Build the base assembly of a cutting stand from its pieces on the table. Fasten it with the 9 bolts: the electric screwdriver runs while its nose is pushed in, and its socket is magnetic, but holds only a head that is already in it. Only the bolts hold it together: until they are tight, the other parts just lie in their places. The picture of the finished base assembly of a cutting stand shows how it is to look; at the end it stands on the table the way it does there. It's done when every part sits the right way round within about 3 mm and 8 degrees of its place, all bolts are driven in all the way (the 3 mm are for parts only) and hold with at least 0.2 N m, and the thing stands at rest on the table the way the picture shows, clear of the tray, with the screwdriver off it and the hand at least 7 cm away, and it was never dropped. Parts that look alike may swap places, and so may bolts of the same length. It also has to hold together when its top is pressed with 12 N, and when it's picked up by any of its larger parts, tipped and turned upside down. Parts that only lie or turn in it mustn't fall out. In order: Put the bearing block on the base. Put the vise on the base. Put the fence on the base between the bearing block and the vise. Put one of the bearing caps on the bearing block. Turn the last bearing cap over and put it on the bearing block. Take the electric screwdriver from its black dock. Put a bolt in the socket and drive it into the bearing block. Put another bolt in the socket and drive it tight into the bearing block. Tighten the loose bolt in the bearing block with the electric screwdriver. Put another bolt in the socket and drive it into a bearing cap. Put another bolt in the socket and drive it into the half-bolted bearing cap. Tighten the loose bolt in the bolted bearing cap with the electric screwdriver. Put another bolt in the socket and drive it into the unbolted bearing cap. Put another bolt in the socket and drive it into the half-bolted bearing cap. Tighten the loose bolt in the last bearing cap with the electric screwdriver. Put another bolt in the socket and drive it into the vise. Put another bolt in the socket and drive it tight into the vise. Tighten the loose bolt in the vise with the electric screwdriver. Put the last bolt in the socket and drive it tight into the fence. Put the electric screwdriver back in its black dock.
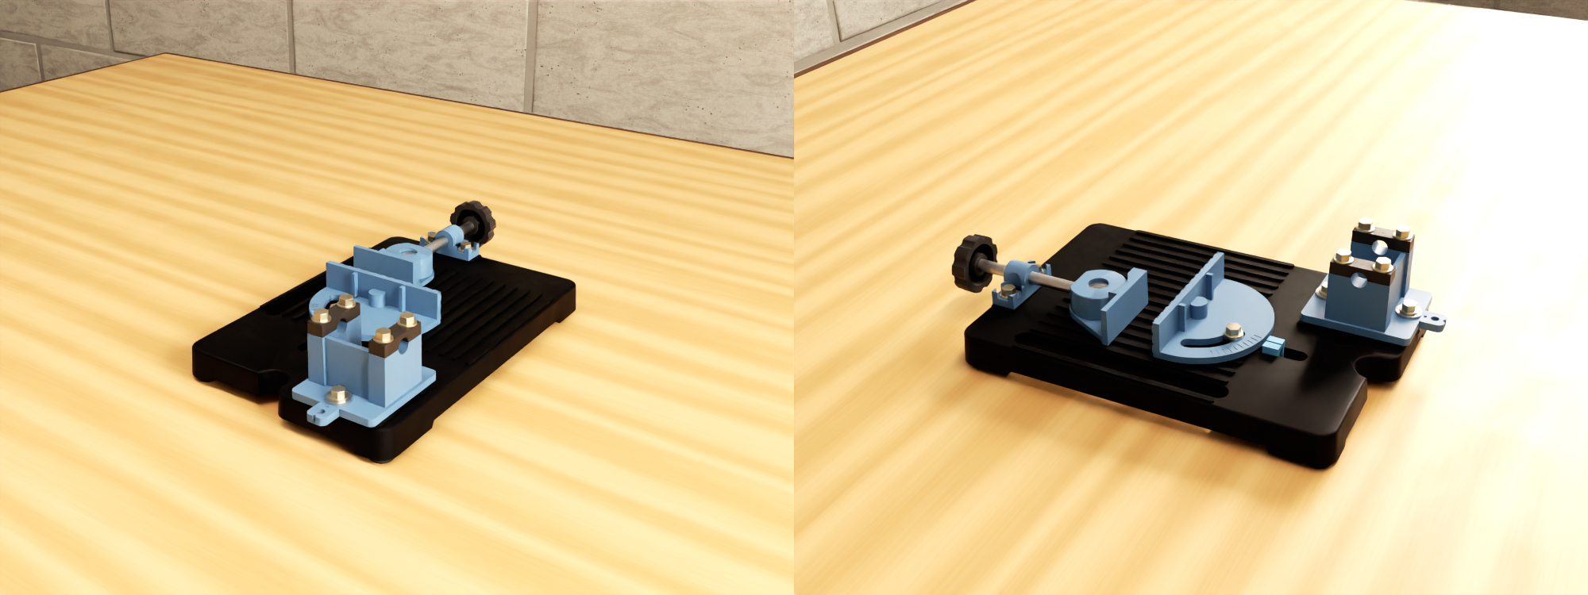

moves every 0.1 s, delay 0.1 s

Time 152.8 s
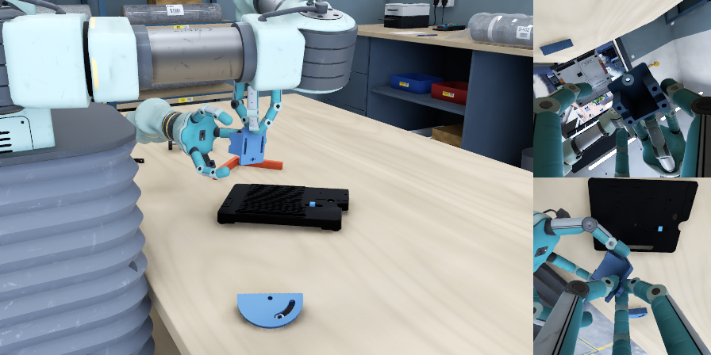C521 R500565479500600499579499439000t500489645i501502643m495502642e519522413 L490571477573502432567509573096t500564647i545474647m455474647e384593538

Li496503500m504503500
Li496503500m504503500
Li496503500m504502500
Li496502500m505502500
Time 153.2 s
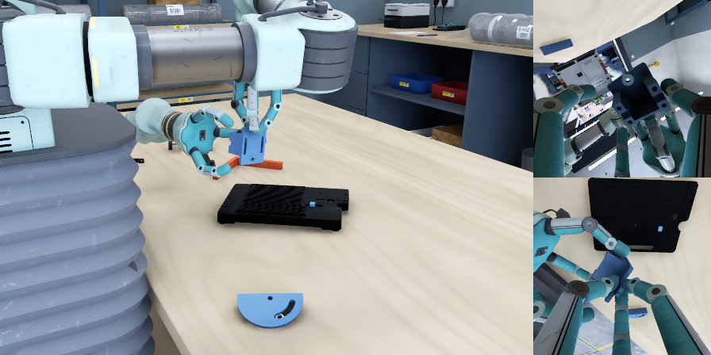C521 R500565479500600499579499439000t500489645i501502643m495502642e519522413 L490571477573502432567509573089t500564647i541477647m460477647e384593538

Li495502500m505502500
Li495502500m505503500
Li495503500m504503500
Li496503500m504503500
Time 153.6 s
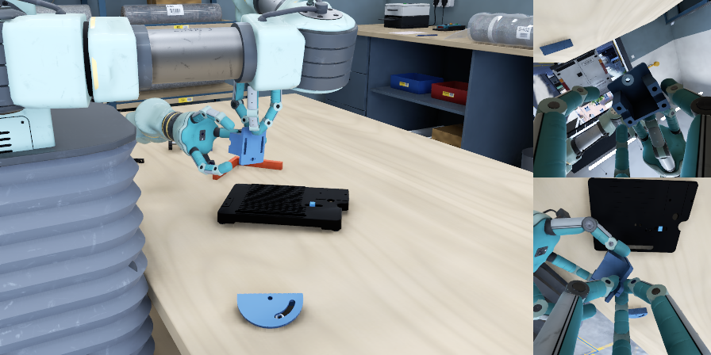C521 R500565479500600499579499439000t500489645i501502643m495502642e519522413 L490571477573502432567509573082t500564647i536479647m465479647e384593538

Li495503500m505503500
Li495503500m505503500
Li495503500m505503500
Li495503500m505503500
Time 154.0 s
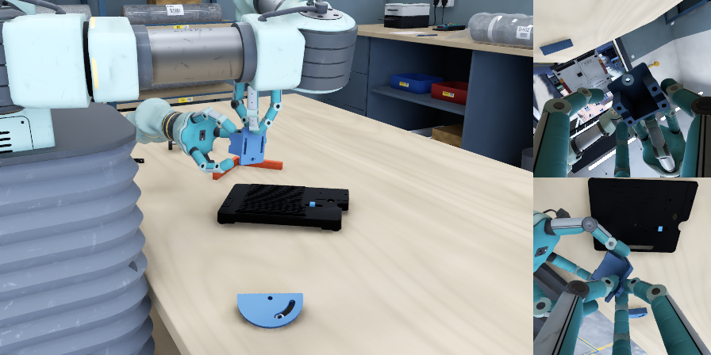C521 R500565479500600499579499439000t500489645i501502643m495502642e519522413 L490571477573502432567509573073t500564647i530482647m470483647e384593538

Li495503500m505503500
Li495503500m505503500
Li495503500m505503500
Li495503500m505503500
